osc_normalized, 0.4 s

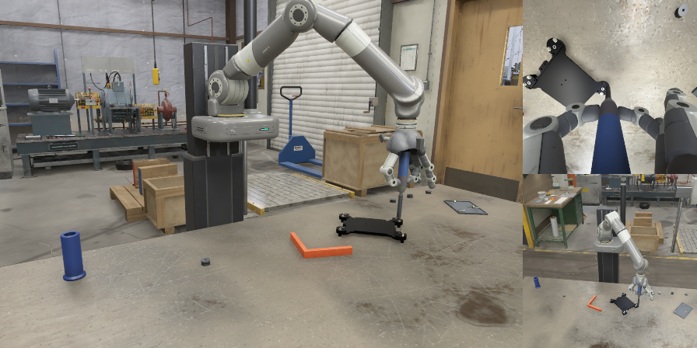R 576 355 132, 1 2 -100, 7 100 2, 22, tips 0 -26 157, 30 103 174, 0 20 160, -30 95 176. Base. Camera 1360 -598 426, -85 48 -22, 49 87 0

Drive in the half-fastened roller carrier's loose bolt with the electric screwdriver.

[-0.007, 0.003, -0.008, 0.000, 0.000, 0.000, 0.90, 0.000, 0.000, 0.000, 0.000, 0.000, 0.000, 0.000, 0.000, 0.000, 0.000, 0.000, 0.000, 0.000, 0.000, 0.000]
